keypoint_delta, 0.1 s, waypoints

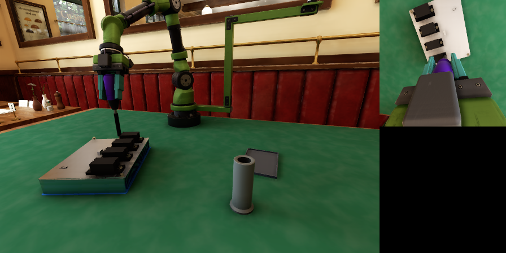R -249 82 583, -4 94 -34, -99 0 13, 41. Camera 283, -1 31 95, 100 4 0

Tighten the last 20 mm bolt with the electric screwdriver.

R500504502461499503539499492
